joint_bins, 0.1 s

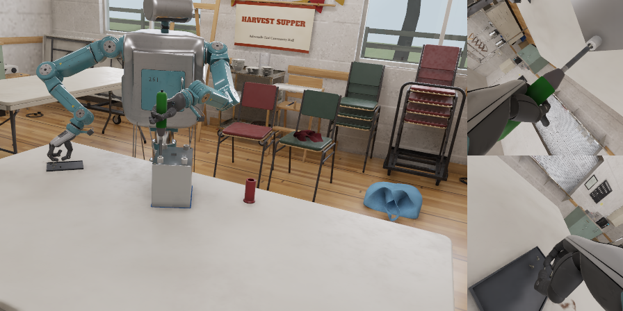R joints 16 68 -61 117 4 -82 124, 326 -423 784, 4 -6 -100, 54 -84 7, 3, tips 18 34 106, 18 60 108, 6 44 74. L joints 60 10 -37 66 66 -36 -120, 725 30 1097, 97 -16 -18, 19 97 15, 0, tips 18 -62 117, 22 -68 124, 5 -38 120. Torso joints 351. Base. Camera 2086 132 1459, -94 10 -33, 9 99 7

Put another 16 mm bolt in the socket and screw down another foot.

128 128 128 128 128 128 128 8 128 128 128 128 128 128 128 128 128 128 128 128 127 129 128 127 0 128 128 128 128 128 128 128 128 128 128 128 128 128
